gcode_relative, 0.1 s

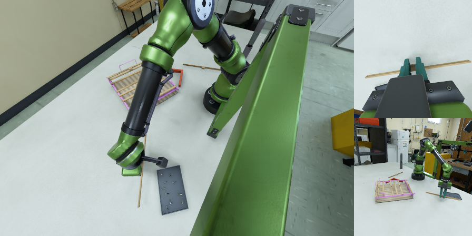R 172 464 52, 15 9 -98, 52 -85 0, 17. Camera 12 444 528, 23 -41 -88, -87 -49 0

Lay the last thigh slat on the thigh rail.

G91 G1 X9.0 Y-19.3 Z3.0 A0.1 B-0.1 C-5.4 S0.0
